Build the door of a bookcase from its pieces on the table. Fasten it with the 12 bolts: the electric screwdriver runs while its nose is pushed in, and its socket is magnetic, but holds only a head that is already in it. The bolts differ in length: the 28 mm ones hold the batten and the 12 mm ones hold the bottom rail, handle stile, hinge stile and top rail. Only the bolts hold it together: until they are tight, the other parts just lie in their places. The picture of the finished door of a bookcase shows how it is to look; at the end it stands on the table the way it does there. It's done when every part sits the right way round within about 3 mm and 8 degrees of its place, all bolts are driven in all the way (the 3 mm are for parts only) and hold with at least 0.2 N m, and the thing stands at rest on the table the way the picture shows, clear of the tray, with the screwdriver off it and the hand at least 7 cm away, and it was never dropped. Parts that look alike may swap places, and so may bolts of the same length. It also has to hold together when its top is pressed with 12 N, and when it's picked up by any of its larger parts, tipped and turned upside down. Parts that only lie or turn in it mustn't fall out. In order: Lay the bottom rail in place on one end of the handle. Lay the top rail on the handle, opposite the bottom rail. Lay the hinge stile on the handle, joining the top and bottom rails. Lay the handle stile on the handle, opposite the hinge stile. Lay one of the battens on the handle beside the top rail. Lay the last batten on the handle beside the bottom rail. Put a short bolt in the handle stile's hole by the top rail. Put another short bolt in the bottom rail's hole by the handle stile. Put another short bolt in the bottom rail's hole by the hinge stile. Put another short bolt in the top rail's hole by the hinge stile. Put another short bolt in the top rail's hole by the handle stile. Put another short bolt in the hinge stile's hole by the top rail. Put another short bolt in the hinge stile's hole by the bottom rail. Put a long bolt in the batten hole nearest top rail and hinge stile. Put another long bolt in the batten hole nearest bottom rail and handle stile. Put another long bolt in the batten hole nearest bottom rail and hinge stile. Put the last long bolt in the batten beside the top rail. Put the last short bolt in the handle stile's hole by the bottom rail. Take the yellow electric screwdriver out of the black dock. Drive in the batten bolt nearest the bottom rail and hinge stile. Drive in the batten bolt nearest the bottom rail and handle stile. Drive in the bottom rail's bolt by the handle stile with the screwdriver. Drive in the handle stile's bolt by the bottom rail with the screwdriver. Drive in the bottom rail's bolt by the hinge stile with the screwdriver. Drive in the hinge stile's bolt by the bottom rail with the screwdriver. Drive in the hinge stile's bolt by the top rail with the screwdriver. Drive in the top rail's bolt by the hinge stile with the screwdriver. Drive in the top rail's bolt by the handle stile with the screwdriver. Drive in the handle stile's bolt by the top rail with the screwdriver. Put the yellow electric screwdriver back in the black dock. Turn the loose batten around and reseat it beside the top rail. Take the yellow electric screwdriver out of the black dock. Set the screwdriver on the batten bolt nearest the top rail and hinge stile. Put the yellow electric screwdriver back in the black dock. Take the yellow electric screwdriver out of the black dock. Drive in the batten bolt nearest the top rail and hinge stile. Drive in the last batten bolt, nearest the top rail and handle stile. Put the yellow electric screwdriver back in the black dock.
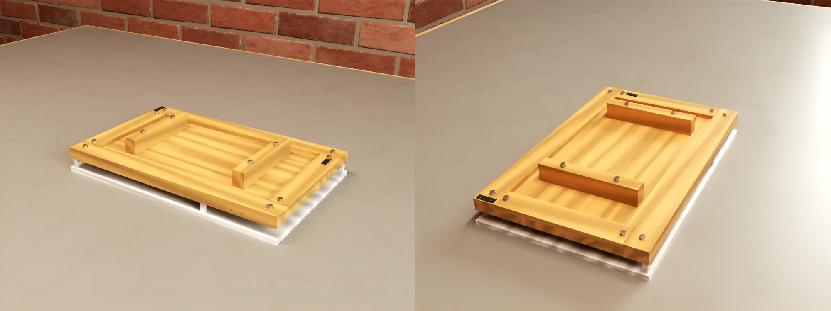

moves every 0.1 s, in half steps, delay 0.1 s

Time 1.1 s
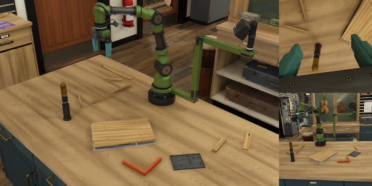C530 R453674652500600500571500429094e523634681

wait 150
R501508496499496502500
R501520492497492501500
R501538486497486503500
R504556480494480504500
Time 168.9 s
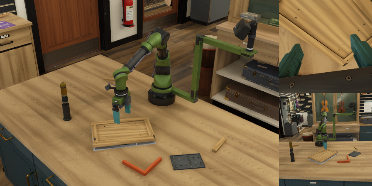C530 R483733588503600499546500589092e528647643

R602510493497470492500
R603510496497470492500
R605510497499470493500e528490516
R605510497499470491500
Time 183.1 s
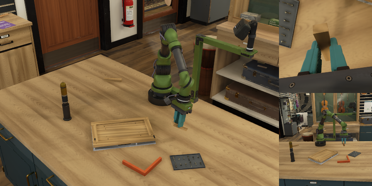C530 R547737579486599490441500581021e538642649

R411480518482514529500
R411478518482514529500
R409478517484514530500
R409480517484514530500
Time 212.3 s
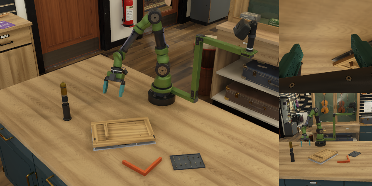C530 R462746667482591462590499456094e523634688

R507508606515532489500
R509506607515532489500
R508506609516532487500
R506508608514532486500e477504504
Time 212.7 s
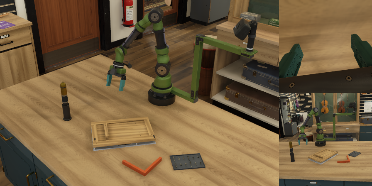C530 R464747690482596477576499435094e524634689

R507508606514534486500
R508508604514532486500
R509508607512532486500
R509506603510532485500
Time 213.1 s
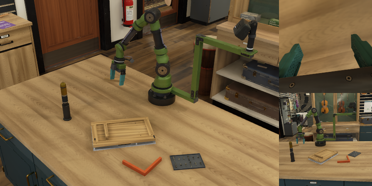C530 R466749713488599490558499419094e518635691

R507504595509530484500e448518512
R507504580508526486500
R505504562506520490500
R503502536
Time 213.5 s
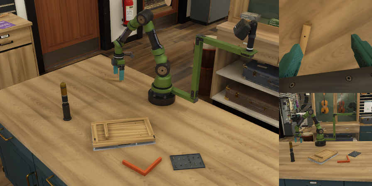C530 R467750733498600498539499408094e508639694

R499500513
R499500502
hold
hold
hold
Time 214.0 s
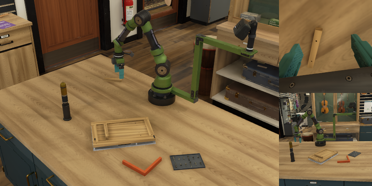C530 R468750738500600499535500406094e505640695

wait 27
R500500500500502500495
R497500501500504500500e491504494
R494502504500508500480
R487502506500512500500
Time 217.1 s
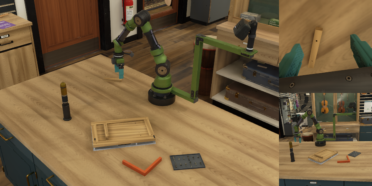C530 R467750738500600500533500406084e505640695

R484502507500518500476
R481502510500522500500
R476504512500526500477
R474506511500528500500
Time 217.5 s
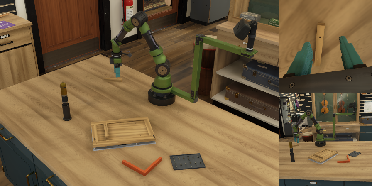C530 R464751740500600500519500402046e501642695

R476506512500528500492
R478510513500528500500
R478514511500524500500
R484520509500518500500
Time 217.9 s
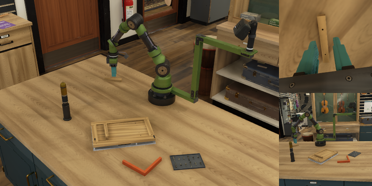C530 R459753743500600499498499400031e495645695

R489522506500512500500
R495524502
R497522501
hold
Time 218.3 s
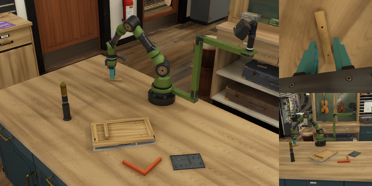C530 R456757744500600499491499400031e491648696

hold
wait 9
R500502500
hold
R500504500
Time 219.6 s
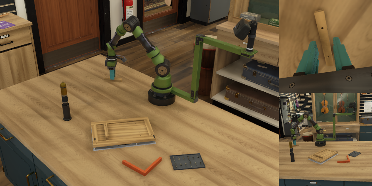C530 R456758744500600499491499400031e490649697

R501508498
R501510498
R500512500
R500512500
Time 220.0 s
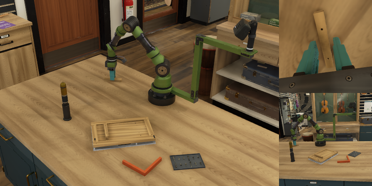C530 R457760744500600500491500400031e489650697

R500512500
R500508500
R500504500
hold
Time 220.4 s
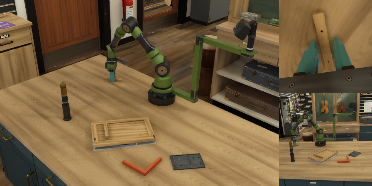C530 R457762744500600499491499400031e488651698

R500500500500500500469
hold
hold
hold
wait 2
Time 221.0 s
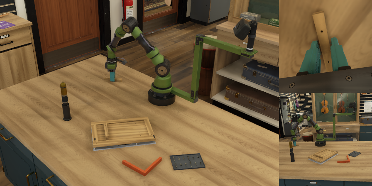C530 R456762744500600499491499400016e488651698

hold
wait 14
R500496500
R501488498
R501480498
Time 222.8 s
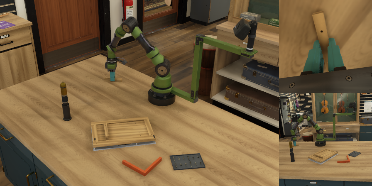C530 R456762744500600499491499400015e488651698

R501476492500498500500
R505474476500492500500
R512476455500484500500
R516478433500476500500
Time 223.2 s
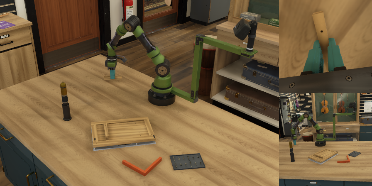C530 R457757741500600500494500400015e492647695

R521482416500470500500
R524484408500466500500
R525484405500464500500
R524484402499464497500
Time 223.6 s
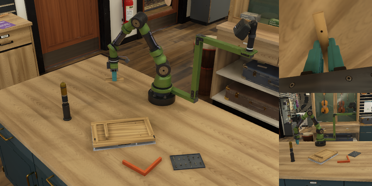C530 R461753724499600500515500401015e503640688

R524484402499464497500
R524484402498466499500
R522484401500466500500
R523484399500464500500
